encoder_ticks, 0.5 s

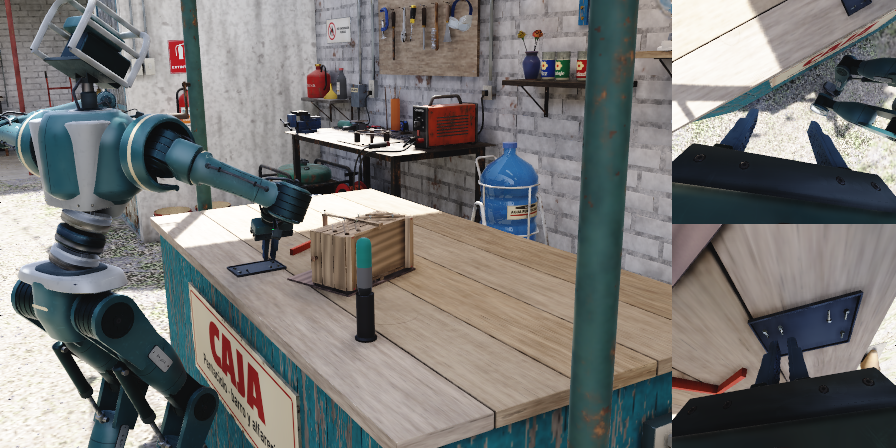R joints 45 60 -65 114 -111 63 168, 421 -203 42, 19 33 -92, -87 49 0, 12. L joints 104 82 -89 114 -70 87 -36, 392 324 273, 11 -32 -94, -94 -34 0, 69. Torso joints 369. Base. Camera -1024 -1475 599, 79 56 -24, 57 -82 -3
2558,2730,1312,3343,785,2761,3962,12,3229,2977,1039,3345,1249,3037,1639,69,369,0,0,2048

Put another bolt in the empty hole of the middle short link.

2442,2808,1343,3326,899,2499,3798,12,3229,2977,1039,3344,1249,3037,1639,69,369,0,0,2048
